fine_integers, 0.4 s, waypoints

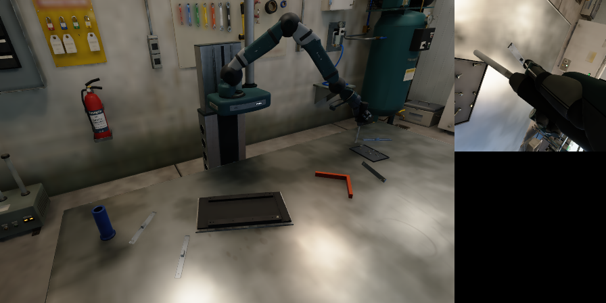R 498 519 151, 85 11 -52, -34 87 -36, 0, tips 67 96 77, 21 35 75, 5 34 71. Base. Camera 1212 -543 600, -81 35 -47, 42 91 -5
49847,51858,15139,-5925,20397,-1757,0,6696,9562,7740,2144,3480,7524,468,3370,7104,0,0,0

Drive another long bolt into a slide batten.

54448,47518,14139,-1769,23786,-1649,0,6441,9563,7949,2138,3688,6850,514,3704,6214,3,0,3
